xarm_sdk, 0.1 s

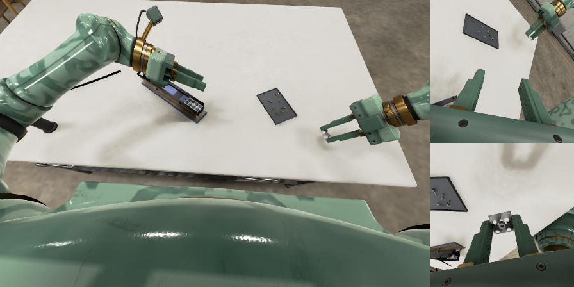R 375 -326 89, 0 49 -87, -82 -50 -28, 30. L 456 65 183, -1 -88 -47, -86 -24 46, 49. Base. Camera 168 4 480, 36 2 -93, 7 -100 0
right.set_servo_cartesian([375.3, -325.5, 89.0, -162.4, 23.6, -51.4])
right.set_gripper_position(231)
left.set_servo_cartesian([455.6, 64.6, 183.4, 135.5, -48.9, -37.9])
left.set_gripper_position(380)
base.move(0.0, 0.0, 0.0)

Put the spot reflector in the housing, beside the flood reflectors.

right.set_servo_cartesian([387.4, -271.7, 110.5, -151.3, 32.6, -44.8])
right.set_gripper_position(202)
left.set_servo_cartesian([444.3, 14.8, 194.3, 107.5, -49.4, -13.7])
left.set_gripper_position(357)
